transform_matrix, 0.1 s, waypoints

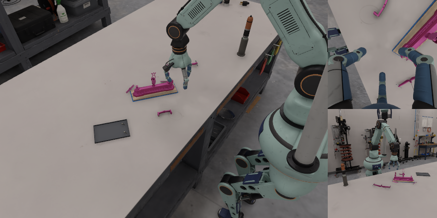R 447 55 118, -8 -2 -100, 83 -56 -6, 83, tips 0 -50 147, 43 25 147, -43 25 146. Base. Camera -13 787 836, 42 -55 -73, -80 -60 -1
matrix: 0.559 0.825 -0.085 0.447 0.827 -0.562 -0.021 0.055 -0.065 -0.058 -0.996 0.118; gripper: 0.083; thumb: 0.000 -0.050 0.147; index: 0.043 0.025 0.147; middle: -0.043 0.025 0.146
base: 0.000 0.000 0.000

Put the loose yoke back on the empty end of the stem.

matrix: 0.311 0.948 -0.065 0.454 0.950 -0.313 -0.015 0.098 -0.035 -0.057 -0.998 0.096; thumb: 0.000 -0.049 0.147
